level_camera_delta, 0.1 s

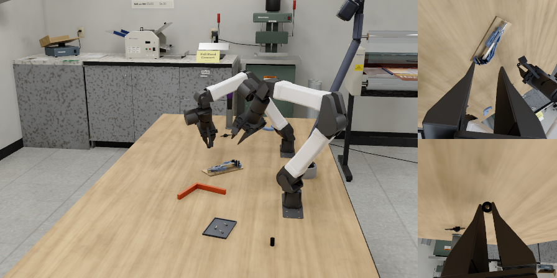R 0 641 1956, 1 84 54, -95 17 -24, 12. L 102 494 1578, -28 83 49, -68 -53 50, 30. Camera 693, 0 30 95, 100 0 0

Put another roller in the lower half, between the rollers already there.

R521494477481496488490
